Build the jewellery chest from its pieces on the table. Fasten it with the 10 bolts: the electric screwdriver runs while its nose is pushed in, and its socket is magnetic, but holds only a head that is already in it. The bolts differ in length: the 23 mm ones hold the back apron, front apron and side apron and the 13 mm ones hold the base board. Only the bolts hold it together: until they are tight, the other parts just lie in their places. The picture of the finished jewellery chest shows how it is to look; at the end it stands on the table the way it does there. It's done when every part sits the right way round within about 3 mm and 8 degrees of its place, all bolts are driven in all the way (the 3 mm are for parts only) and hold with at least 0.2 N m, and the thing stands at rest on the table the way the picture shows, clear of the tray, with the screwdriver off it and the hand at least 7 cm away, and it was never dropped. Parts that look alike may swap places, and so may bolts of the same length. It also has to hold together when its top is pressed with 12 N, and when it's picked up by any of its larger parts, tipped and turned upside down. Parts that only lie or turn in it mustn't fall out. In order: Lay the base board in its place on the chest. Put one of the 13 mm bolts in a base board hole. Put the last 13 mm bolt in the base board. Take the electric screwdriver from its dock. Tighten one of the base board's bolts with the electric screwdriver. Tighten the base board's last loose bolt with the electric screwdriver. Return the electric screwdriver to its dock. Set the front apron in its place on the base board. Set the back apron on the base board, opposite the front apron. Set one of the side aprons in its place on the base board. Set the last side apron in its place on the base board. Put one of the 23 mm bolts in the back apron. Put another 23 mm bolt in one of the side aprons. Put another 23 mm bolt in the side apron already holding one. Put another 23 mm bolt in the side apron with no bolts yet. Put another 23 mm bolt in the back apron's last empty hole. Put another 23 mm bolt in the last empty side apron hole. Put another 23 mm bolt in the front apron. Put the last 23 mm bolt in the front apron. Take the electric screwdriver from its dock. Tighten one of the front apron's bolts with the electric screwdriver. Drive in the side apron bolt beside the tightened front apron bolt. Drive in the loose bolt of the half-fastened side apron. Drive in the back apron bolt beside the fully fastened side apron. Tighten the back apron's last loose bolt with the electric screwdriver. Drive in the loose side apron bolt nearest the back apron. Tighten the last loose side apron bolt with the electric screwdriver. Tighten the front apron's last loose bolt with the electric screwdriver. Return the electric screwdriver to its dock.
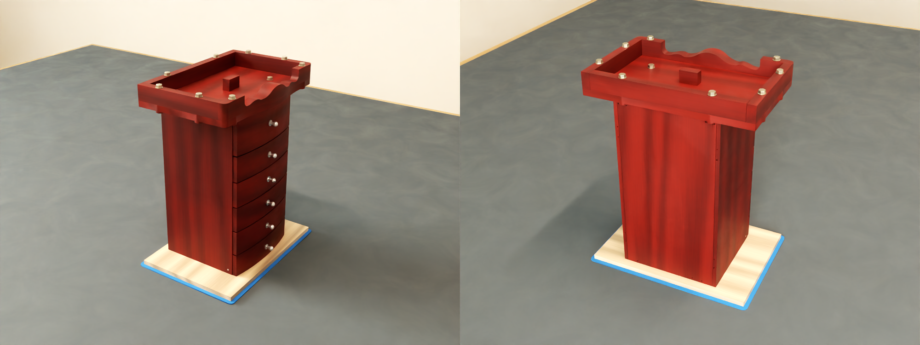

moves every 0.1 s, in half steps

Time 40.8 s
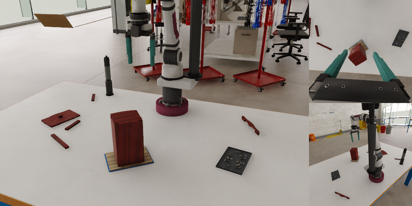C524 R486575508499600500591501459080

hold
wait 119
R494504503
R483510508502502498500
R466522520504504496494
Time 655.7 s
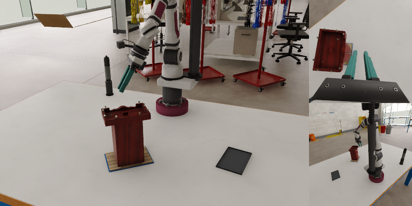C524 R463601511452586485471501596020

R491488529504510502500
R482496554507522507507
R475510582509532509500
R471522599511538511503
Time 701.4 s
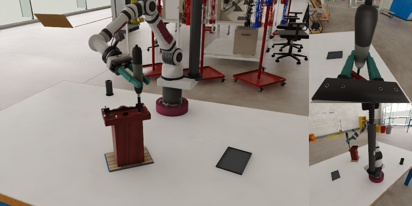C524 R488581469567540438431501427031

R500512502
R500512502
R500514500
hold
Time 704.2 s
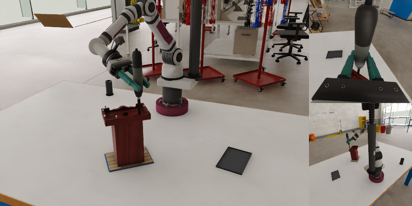C524 R488584469567540437431501427031

hold
hold
hold
R500510500
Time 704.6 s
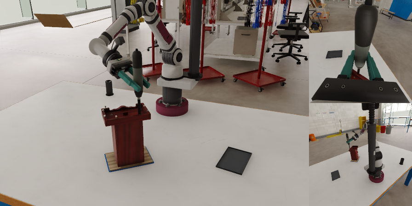C524 R488584469567540437431501427031

hold
hold
hold
R502510500
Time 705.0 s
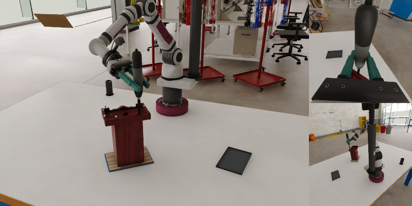C524 R488584469567540437431501427031

hold
hold
R500510500
hold
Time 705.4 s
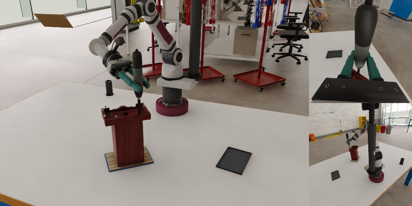C524 R488584469567540437431501427031

R500510500
hold
hold
R502510500
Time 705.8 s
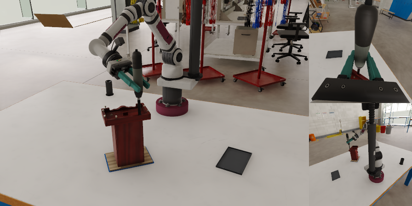C524 R488584469567540437431501427031

hold
hold
R500510500
hold
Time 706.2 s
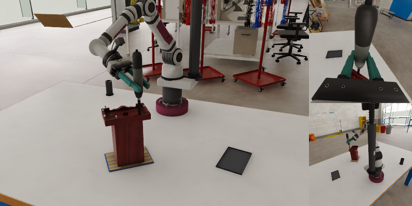C524 R488584469567540437431501427031

hold
R502512498
hold
R500510500
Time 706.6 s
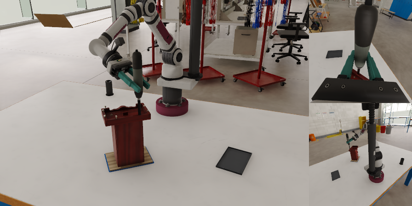C524 R488584469567541438431501427031

R500510500
hold
hold
hold
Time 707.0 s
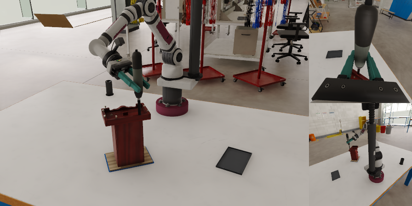C524 R488584469567540437431501427031

R502512500
hold
hold
hold
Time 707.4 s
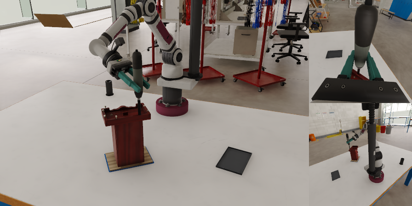C524 R488584469567540437431501427031

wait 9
R500510500
R502508500
R502504500
R502498500
